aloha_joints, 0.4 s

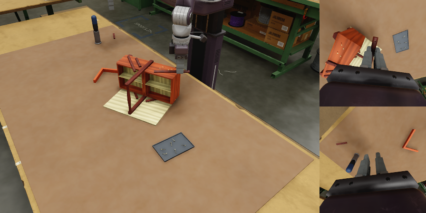R joints 22 26 14 120 0 19 0, 361 -308 291, 0 0 -100, 38 92 0, 20. L joints 31 34 36 76 -1 33 -68, 429 412 243, 0 1 -100, 61 80 1, 12. Torso joints 857. Base. Camera 1035 1095 802, -45 -62 -64, -80 59 0
[0.542, 0.597, 0.625, 1.332, -0.012, 0.581, -1.180, 0.13, 0.384, 0.462, 0.252, 2.095, 0.000, 0.330, 0.004, 0.21, 0.857, 0.000, 0.000, 0.000]

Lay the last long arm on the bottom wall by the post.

[0.379, 0.491, 0.732, 1.492, 0.004, 0.427, -0.768, 0.03, 0.384, 0.462, 0.252, 2.095, 0.002, 0.330, 0.002, 0.21, 0.857, 0.000, 0.000, 0.000]
